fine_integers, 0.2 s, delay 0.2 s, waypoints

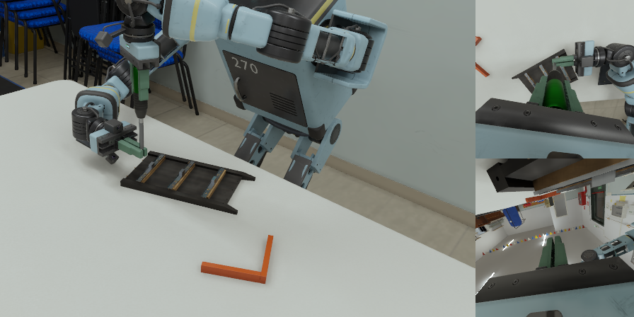R 555 -13 863, -2 100 0, -100 -2 1, 3. L 555 -11 1020, 0 1 -100, -33 -94 -1, 31. Base. Camera 1242 784 1461, -70 -51 -50, -63 77 8
55529,-1320,86350,-12208,12048,12264,295,55460,-1108,101984,-30889,5297,25,3053,0,0,0

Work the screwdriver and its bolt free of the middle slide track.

55509,-1306,86414,-12201,12041,12265,39,55400,-1157,102039,-30945,5312,195,0,1,-28,0
